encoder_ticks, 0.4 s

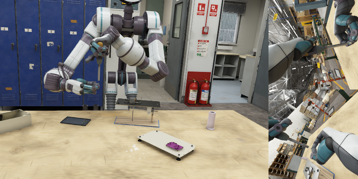R joints 38 32 -6 80 111 -64 19, 741 -242 239, -16 99 -2, 98 16 -14, 0, tips 25 49 133, 28 65 135, 9 55 85. L joints 66 -1 -52 97 -11 -69 -25, 802 -218 402, 86 32 -40, -40 91 -12, 0, tips 83 -119 97, 31 -47 96, 7 -44 78. Torso joints 518. Base. Camera 1966 -312 532, -95 20 -24, 19 98 6
2481,2413,1975,2962,3316,1322,2263,0,25,49,133,28,65,135,9,55,85,2803,2031,1455,3156,1927,1261,1767,0,83,-119,97,31,-47,96,7,-44,78,518,0,0,2048

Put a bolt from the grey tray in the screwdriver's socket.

2482,2416,1974,2978,3312,1328,2280,0,26,53,131,28,63,135,9,55,85,2803,2030,1456,3157,1930,1259,1767,0,83,-118,98,32,-49,89,7,-48,73,518,0,0,2048
